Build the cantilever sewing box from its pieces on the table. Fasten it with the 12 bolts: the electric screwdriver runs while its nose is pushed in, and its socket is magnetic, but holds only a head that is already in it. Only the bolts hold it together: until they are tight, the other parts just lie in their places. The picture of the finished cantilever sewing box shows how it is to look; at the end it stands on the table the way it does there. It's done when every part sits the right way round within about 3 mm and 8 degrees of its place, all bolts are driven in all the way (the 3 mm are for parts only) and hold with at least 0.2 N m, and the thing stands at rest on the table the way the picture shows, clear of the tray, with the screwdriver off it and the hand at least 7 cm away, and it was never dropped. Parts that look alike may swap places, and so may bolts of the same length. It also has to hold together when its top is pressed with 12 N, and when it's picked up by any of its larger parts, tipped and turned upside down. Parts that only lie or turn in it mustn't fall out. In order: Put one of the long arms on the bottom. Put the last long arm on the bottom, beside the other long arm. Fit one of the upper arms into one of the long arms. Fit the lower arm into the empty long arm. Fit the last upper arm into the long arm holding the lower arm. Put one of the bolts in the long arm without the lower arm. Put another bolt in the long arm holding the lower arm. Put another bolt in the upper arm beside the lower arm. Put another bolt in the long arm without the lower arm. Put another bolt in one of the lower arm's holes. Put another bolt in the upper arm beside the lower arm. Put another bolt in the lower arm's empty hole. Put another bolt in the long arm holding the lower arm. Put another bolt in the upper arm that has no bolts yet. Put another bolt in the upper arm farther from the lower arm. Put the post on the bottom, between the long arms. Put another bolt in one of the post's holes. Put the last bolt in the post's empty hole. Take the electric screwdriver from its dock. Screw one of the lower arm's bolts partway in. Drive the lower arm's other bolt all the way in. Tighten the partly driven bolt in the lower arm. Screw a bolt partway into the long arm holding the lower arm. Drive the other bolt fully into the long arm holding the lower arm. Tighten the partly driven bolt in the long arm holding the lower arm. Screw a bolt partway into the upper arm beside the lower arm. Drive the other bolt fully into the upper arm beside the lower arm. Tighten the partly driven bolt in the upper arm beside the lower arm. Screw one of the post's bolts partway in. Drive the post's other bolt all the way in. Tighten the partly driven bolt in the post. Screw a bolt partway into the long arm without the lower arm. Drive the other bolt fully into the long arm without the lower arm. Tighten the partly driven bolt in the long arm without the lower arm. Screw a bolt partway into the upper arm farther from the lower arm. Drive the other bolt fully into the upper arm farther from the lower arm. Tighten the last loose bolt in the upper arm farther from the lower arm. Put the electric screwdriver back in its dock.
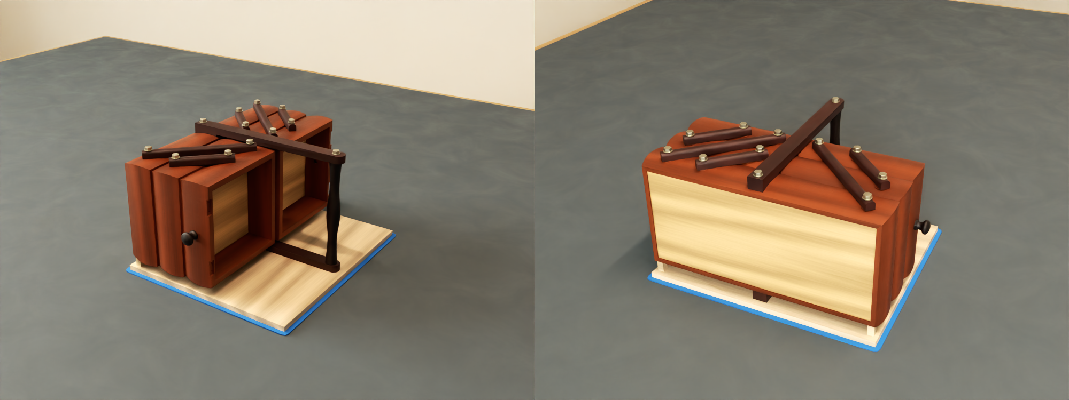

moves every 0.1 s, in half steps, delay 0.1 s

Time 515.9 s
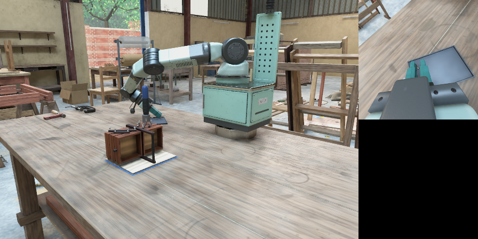C515 R473591620576565499499499400014e471512564

R501482504500494508500
R501486506498490519500
R501490504496486528500
R503492503497484530500
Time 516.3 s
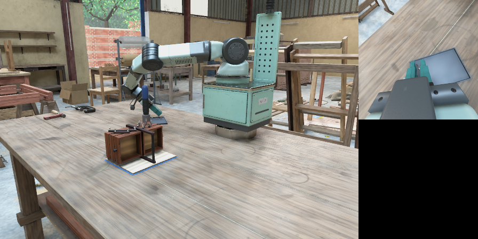C515 R473588620570571502504499400014e470506560

R502494501498486527500
R500494502498488525500
R500496502497488521500
R500496502498492517500
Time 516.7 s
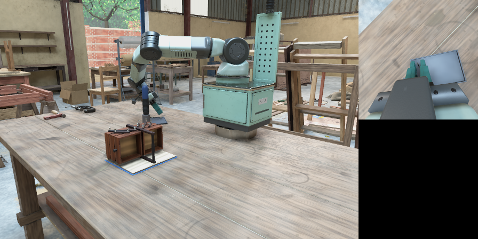C515 R474587621554584507514499401014e470494555

R500498502499494513500
R500498500500496508500
R500498500499496506500
hold
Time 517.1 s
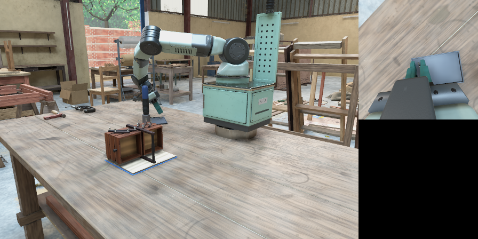C515 R474586621547588508519499402014e471488554

hold
hold
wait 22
R500502500503498495500
R500504500503494489500
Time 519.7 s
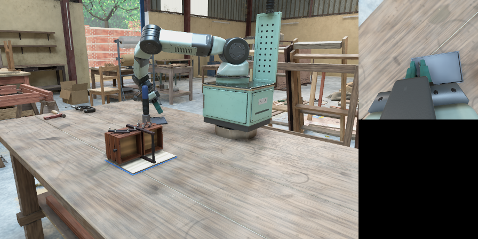C515 R474586621546588509519500402014e471487553

R502506500506488480500
R502506501508484473500
R502506501509484471500
R500506502509486471500e502568473
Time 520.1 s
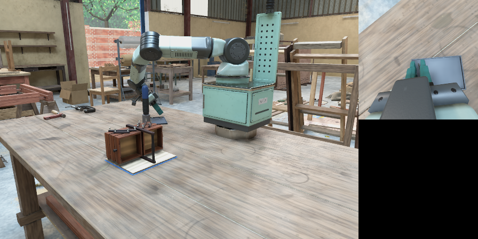C515 R474587621558580517528500404014e470494550

R500506502508488475500e504572472
R500508500507488478500
R502510501504490485500
R502516501503494489500
